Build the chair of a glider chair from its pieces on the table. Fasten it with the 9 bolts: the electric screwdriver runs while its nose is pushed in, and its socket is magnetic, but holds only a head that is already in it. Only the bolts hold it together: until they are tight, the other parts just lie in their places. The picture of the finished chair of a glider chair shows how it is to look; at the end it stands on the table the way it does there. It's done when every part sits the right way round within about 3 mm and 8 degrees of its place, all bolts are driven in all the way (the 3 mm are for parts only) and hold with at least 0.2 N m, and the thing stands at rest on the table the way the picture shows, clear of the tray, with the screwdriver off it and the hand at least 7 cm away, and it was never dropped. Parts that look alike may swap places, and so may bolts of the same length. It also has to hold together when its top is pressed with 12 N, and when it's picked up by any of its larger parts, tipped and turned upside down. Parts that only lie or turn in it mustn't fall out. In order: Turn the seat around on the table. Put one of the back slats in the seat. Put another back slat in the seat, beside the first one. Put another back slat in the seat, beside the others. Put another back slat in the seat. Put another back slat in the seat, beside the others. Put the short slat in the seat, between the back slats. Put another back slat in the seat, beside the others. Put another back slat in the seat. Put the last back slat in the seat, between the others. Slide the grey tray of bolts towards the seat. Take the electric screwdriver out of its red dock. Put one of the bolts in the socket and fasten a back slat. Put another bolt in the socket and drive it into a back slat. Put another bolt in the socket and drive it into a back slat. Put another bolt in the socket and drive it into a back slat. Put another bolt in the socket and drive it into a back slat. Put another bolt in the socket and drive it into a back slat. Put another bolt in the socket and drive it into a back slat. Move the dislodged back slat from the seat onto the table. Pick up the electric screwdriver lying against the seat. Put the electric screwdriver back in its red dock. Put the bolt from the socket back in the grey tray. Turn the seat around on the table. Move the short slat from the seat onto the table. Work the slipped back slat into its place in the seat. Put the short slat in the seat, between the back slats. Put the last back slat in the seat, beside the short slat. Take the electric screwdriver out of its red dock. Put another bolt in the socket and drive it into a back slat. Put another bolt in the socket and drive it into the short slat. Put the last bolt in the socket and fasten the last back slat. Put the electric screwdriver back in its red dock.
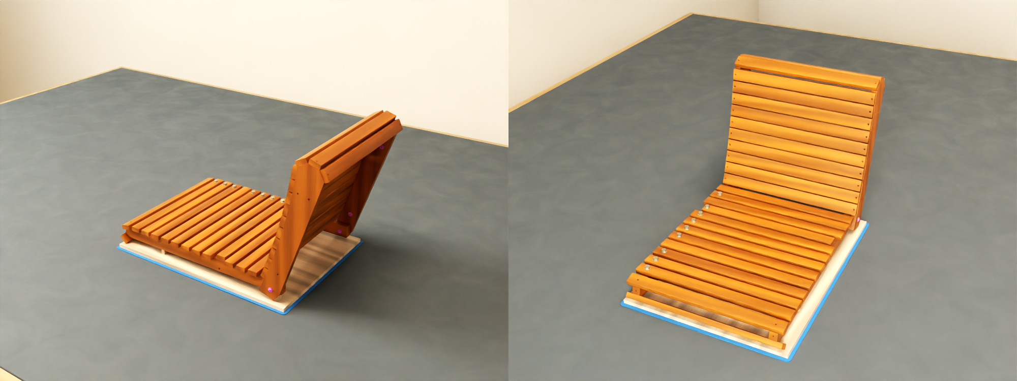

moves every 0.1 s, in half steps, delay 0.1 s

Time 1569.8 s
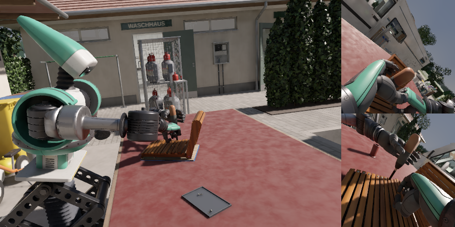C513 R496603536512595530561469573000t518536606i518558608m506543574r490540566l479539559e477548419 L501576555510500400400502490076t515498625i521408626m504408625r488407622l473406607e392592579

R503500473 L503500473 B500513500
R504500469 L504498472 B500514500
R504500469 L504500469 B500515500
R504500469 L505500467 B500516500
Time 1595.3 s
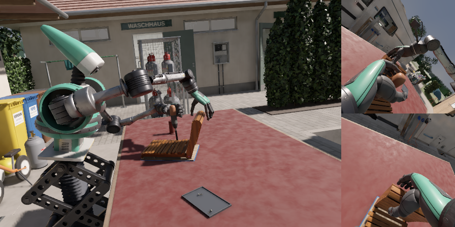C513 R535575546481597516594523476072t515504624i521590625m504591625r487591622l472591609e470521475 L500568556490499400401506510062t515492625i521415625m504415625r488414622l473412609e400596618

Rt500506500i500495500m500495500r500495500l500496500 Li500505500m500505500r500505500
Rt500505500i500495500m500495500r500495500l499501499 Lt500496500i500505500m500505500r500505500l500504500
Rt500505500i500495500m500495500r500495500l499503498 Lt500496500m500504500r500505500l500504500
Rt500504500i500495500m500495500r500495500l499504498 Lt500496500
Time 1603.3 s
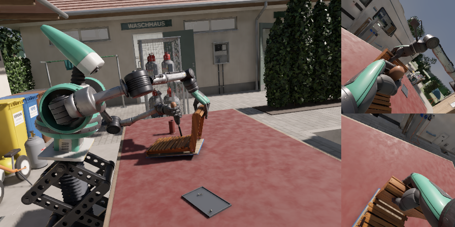C513 R535575546477596517594527477000t517532624i519550622m504544621r488549620l472584610e470521475 L500568556490499401401508510000t519449615i524440625m505454620r488444620l473422609e400596617

Lm499500501r500502499l499504500
hold
Ri501483492 Lt501480491l499504500
Ri501484493 Lm500501500r500501500
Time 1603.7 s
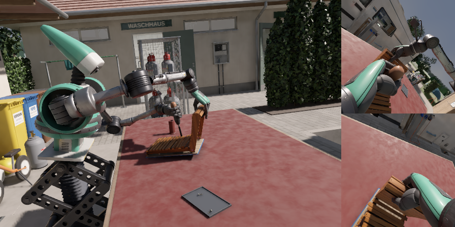C513 R535575546477596517594527477000t517532624i519550622m504543621r488549620l473584610e470521475 L500568556490499401401508510000t519450616i524440625m505455620r488445619l473424609e401597617

Lt502479489
Rt504546474 L498498503
Lt502482491
Lt502482492
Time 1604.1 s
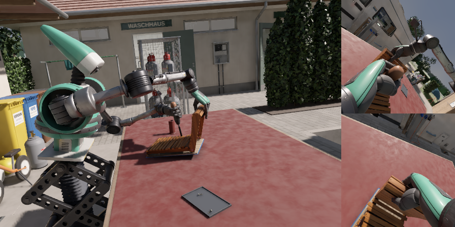C513 R534575546477596517594527477000t517532624i519551622m504543621r488549620l473584610e470521475 L500568556489499401401508510000t518448614i525440625m504455620r488445620l473424608e401597617

Ri501483492
Ri501485493 Lt502481491
hold
Rm501496498 Lt502482492
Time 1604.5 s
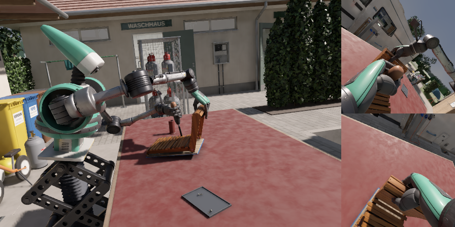C513 R534575546476596517593527477000t517532624i520550622m504543621r488549620l473584610e470521475 L500568556490499401401507510000t518447614i525440625m504455620r488444620l472424608e401596617

Ri500483492
Lt502484493
Lt502484494
Rt504546475i499485493 Lt502486497i495512495
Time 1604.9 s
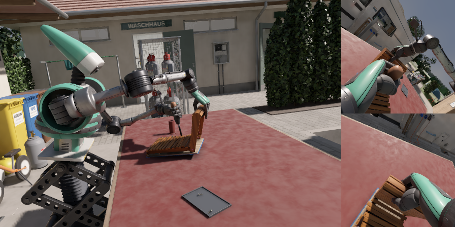C513 R534575546477596517594527477000t517532624i520549621m506543621r489548619l473584610e470521475 L500568556490499401401507510000t517445611i525448622m505459617r488445620l472423608e401596617

Lt502488498m500496504r500501500
Li497503500m499492506
Lr500501500l501507501
Lr500501500l501507502
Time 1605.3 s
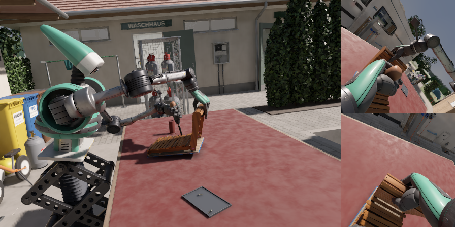C513 R534574546474595518593530477000t518532624i522550622m506545622r489548619l473584610e470521476 L500568556490501401401506511000t515441609i520462614m506466613r488447619l471420608e401595619

Rm499495497 Lt504490499i500497503m498491507r500501500
Lt503496502i500498502m499491506r500498501l502506502
Lt501516512i500483507m498477509r500487503l503504503
Ri498485493 Lt500543517i501464510m498463510r500472504l502494501
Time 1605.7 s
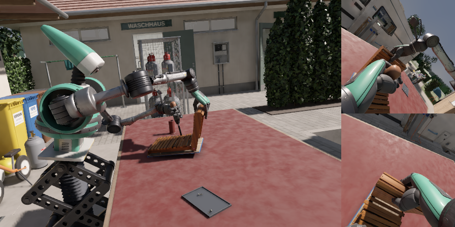C513 R534575546475595517593529477000t517532624i522550622m506544621r489548619l473584610e470522476 L500568556489501401401507511000t515438608i521459616m506463616r488450619l469416608e401596618

Lt500554515i501460509m498457508r500469502l503494500
Ri498484493 Li497463505m500465506r501475501l504499501
Li497482499m501482500r501487499
Lm501491499r500493499l501502501
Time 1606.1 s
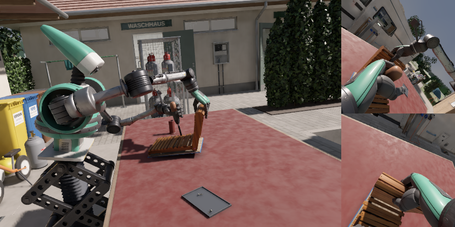C513 R534575546476596517593528477000t515532624i521550622m506544621r488549620l473584610e470521476 L500568557490500401401507510049t515485625i523420626m503422626r487419622l471408608e401596618

hold
hold
Lm500499500
hold
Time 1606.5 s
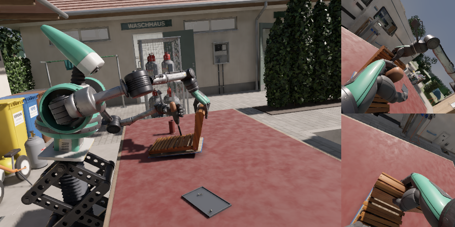C513 R535575546476596517593528477001t514531624i521550622m506544621r488550620l473584610e470521476 L500568557490499401401506510066t515493625i521412625m504413625r488412621l472408608e401596618

hold
hold
hold
hold
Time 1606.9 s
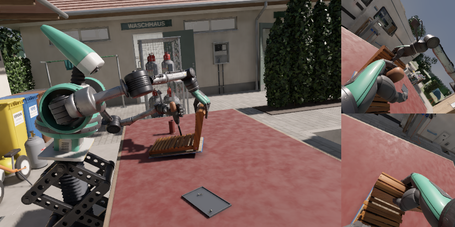C513 R534574545474595516593529477000t514532624i521550622m506545622r488550620l473584610e470522476 L500568557490499401401506510066t515493625i521412625m504413625r488412621l473409608e400596618

hold
Rr500498499
hold
hold
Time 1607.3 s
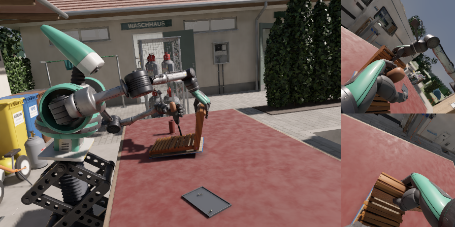C513 R535575545475596516593528477000t513533624i521550622m506545622r488549620l473584610e470521476 L500568557490499401401506510066t515493625i521412625m504413625r488412621l473409609e400596618

hold
Rr500499500
hold
hold
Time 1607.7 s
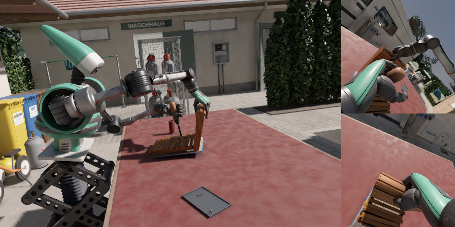C513 R535575545477596516593527477000t513532624i521549622m506545622r488550620l473585610e470521475 L500568557490499400401506510066t515493625i521412625m504413625r488412621l473409609e400596618

Rr500498499
hold
hold
hold
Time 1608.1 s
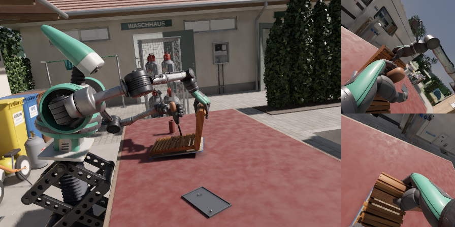C513 R535575545477596516594526477000t513532624i521548622m506544622r488550620l472585610e470521475 L500568556490499401401506510066t515493625i521412625m504413625r488412621l473409609e400596618

hold
hold
hold
L498500499
